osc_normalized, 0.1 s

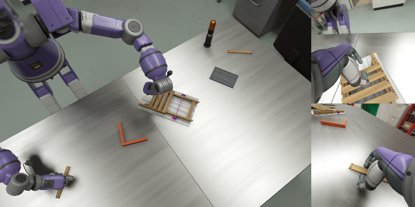R 494 -156 -4, -25 24 -94, 70 72 0, 16, tips 18 25 106, 18 68 107, 6 43 74, -10 40 66. L 373 455 56, -1 30 -95, 81 56 17, 16, tips 17 -25 106, 17 -68 107, 7 -44 74, -10 -41 66. Base. Camera 896 149 1100, -39 23 -89, 55 83 -3

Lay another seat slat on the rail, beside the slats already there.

[0.000, 0.000, 0.000, 0.000, 0.000, 0.000, 0.67, -0.006, -0.003, -0.006, 0.000, 0.000, 0.000, 0.000, 0.000, 0.000, 0.000, 0.000, 0.000, 0.000, 0.000, 0.000, 0.000, 0.000, 0.000, 0.67, 0.000, 0.000, 0.000, 0.000, 0.000, 0.000, 0.000, 0.000, 0.000, 0.000, 0.000, 0.000, 0.000, 0.000, 0.000]
